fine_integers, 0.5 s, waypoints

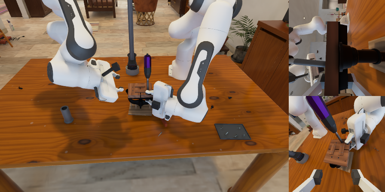R 472 -63 229, -39 80 -46, 90 23 -37, 56. L 460 74 133, -53 -85 0, 0 0 -100, 34. Camera 1118 3 669, -78 6 -63, 7 100 1
47182,-6311,22894,-14443,-14928,-4235,5594,46048,7419,13265,-5455,-19004,19013,3361

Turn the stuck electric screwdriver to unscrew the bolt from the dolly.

47525,-7449,20118,-15532,-11292,-2534,5594,46117,7449,13175,-5472,-19063,19010,0
